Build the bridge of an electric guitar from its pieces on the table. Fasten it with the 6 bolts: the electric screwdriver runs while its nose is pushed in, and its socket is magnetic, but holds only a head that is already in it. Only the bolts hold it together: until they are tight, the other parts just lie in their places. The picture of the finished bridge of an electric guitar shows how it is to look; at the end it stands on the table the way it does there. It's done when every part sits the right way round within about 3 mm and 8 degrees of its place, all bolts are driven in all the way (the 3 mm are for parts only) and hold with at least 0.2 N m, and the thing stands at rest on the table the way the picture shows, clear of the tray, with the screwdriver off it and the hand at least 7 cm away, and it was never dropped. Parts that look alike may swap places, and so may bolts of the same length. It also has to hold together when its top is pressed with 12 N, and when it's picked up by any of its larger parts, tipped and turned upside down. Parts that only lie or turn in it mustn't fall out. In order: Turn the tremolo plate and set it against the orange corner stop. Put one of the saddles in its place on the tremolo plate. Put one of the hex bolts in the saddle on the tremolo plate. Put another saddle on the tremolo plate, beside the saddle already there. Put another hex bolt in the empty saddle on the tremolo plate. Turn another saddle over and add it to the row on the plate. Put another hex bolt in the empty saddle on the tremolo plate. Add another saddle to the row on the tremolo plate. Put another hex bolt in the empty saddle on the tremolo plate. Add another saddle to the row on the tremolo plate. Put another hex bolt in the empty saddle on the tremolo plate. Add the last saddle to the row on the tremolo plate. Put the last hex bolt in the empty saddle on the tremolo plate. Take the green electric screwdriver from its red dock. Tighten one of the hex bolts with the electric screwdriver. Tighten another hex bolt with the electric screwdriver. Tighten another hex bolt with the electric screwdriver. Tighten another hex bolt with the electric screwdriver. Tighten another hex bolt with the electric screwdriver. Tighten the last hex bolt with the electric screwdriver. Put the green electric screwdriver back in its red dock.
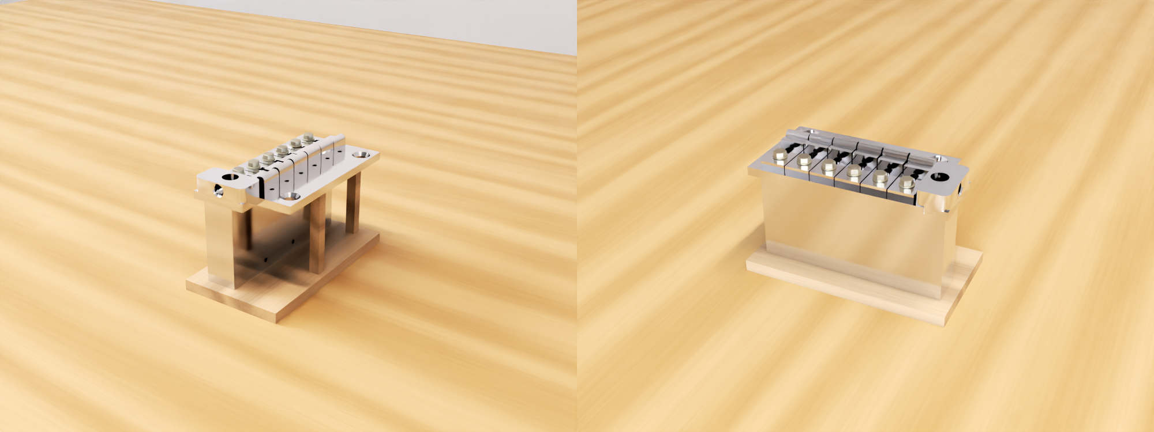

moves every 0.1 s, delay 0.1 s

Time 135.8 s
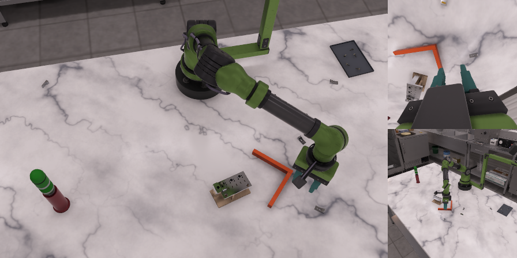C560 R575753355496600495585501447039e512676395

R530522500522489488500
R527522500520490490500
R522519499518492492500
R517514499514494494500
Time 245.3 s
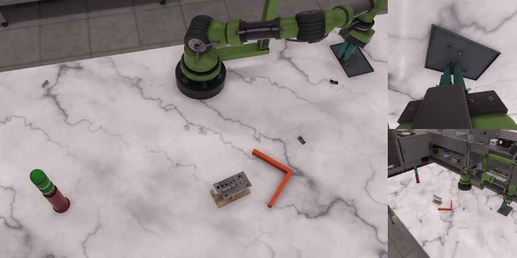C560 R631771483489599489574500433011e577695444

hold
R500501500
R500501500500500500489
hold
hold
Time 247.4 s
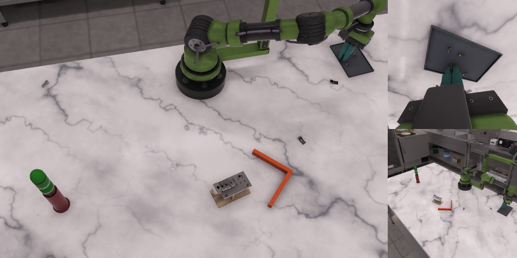C560 R631772483489599489574500433006e578696444

R499487499
R496484495499501501500
R489482489498502502500
R481482481496502504500e490485486
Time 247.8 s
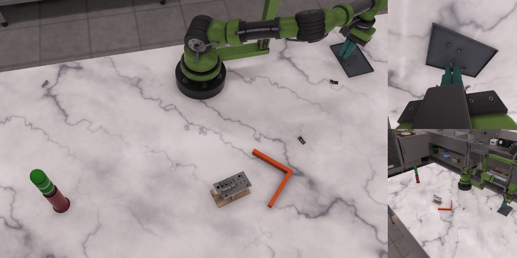C560 R630768482489599488574500433006e576692443

R473484472494503506500
R467487466493503507500
R462488463493504508500
R460488462492504508500
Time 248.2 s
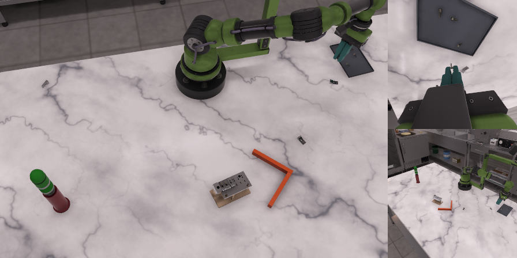C560 R619761471481596481571500430006e571685436

R459488460492504509500e478480482
R459488459492504509500
R458490460493504509500
R458491460493504510500e476483487
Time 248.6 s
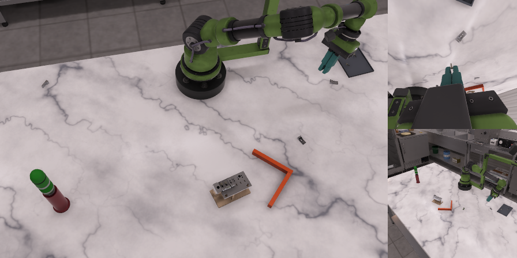C560 R602755453469591472567500426006e561675428

R460492459492505510500
R461493460492505509500
R460494461493504509500
R460495461493504510500e480489493
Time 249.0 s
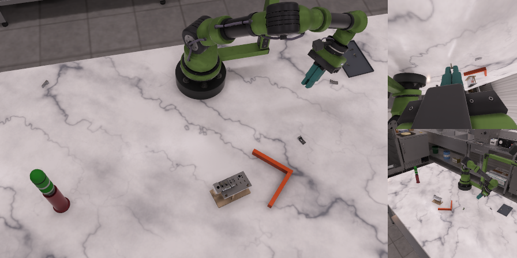C560 R587752438457584466563500422006e550668423

R460496461493504510500
R460497461493504510500
R460497461494504510500
R459498462494504510500e484495494
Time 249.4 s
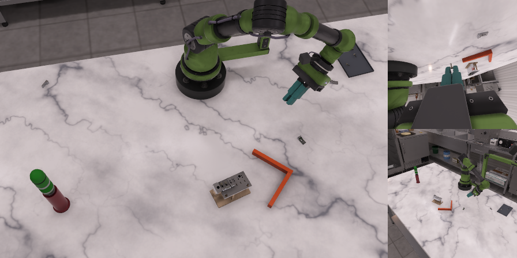C560 R568750419443572460557500418006e542663421

R459499462494504510500
R460500463494504510500
R460500463494504510500
R459500463494504510500e490502491
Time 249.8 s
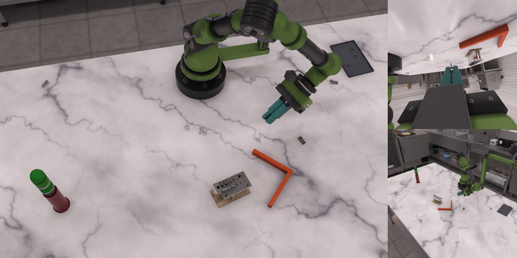C560 R551750402431559458552501415006e536661418

R459501462494504510500
R461502463495503509500
R467502468495503508500
R474502475496503507500
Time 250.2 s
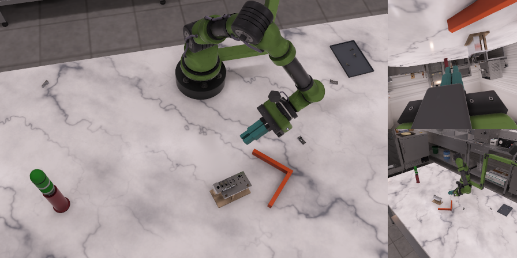C560 R533750385421544458547501412006e532663414

R483501482497502505500
R490500488499501503500
hold
R499501499
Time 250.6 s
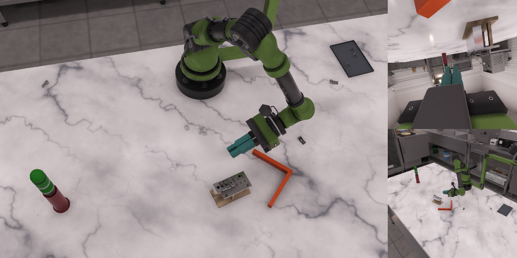C560 R525751377416536460543500410006e532665411

hold
R500500500
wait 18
R500500496
R499500489e497503495
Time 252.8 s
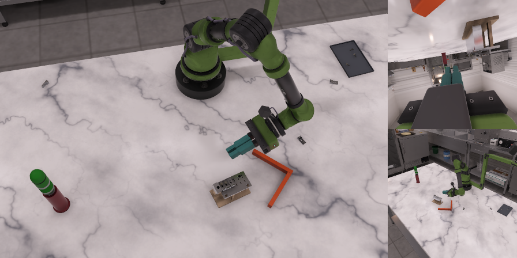C560 R524751377416536460543501410006e532665411

R498501480
R498501472
R497502469499499500500
R497503471
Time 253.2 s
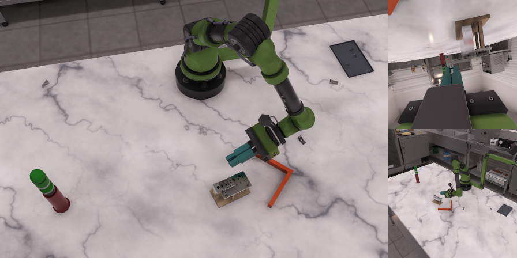C560 R524751369416536460543501410006e531667409

R498505479
R499506489
R499506496
R500505499
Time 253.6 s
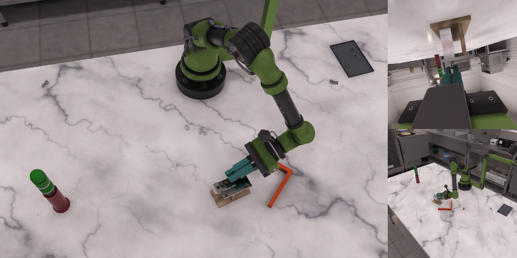C560 R523753359416536459544500410006e531670406

R500503500500500501500
R500501500499500503500
R500500500498500504500
R500500500498500504500
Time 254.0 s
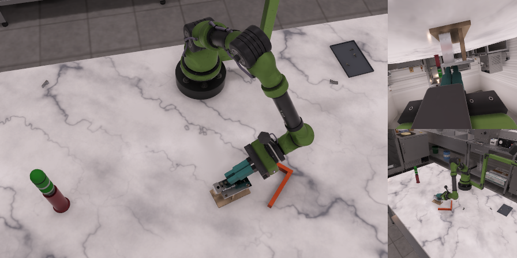C560 R523754359415534459544500410006e532672405

R500500500497500506500
R500501500496500508500e513512497
R502500501495500510500
R502500501495500512500
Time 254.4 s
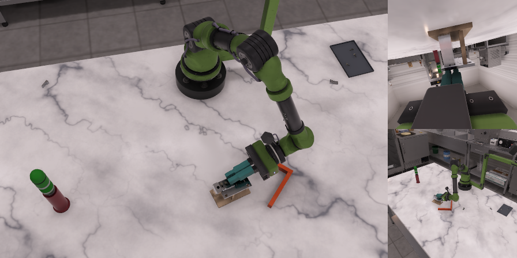C560 R523754359413524457544500410006e537675404

R503500501495500511500
R502500501496500508500
R501500501497500505500
hold
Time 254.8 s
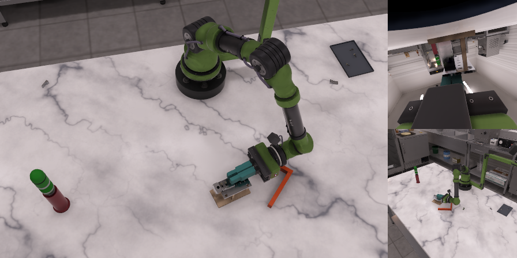C560 R524754359410508456544500410006e545681405

R501500500
hold
R500500500
hold
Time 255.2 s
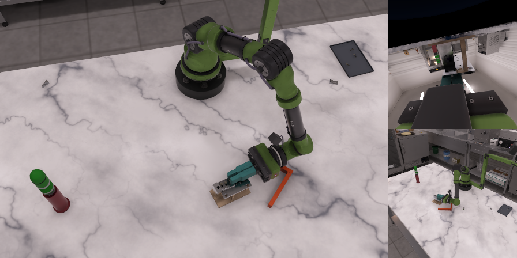C560 R524754360410505456544500410006e546682405

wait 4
R499499500
hold
hold
hold
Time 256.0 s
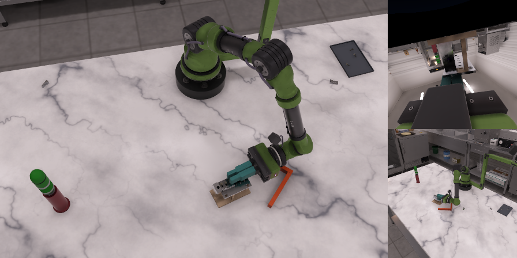C560 R524754360410505456544500410006e546682405

hold
hold
R500500500500500500514
R500500500500500500504
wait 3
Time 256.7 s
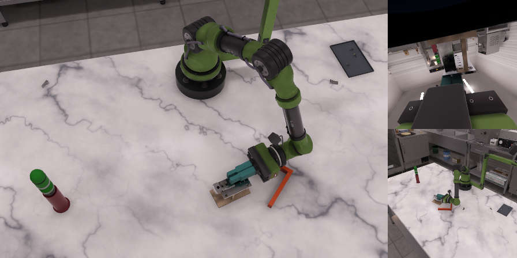C560 R524754360410505456544500410011e546682405

hold
hold
hold
hold
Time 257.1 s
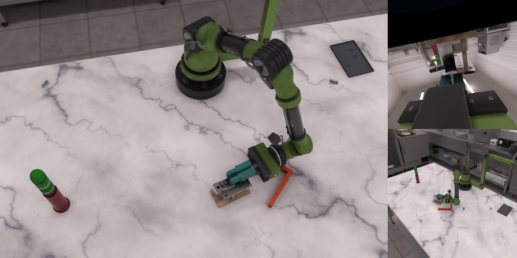C560 R524754360410505456544500410010e546682405

R501499501
R501498501
R502495501
R504493502500500500529
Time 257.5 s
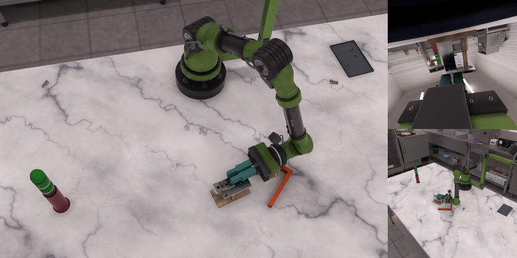C560 R524754360410505456544500410010e546682405

R508492504
R512493506
R515494507
R515495507e505499505
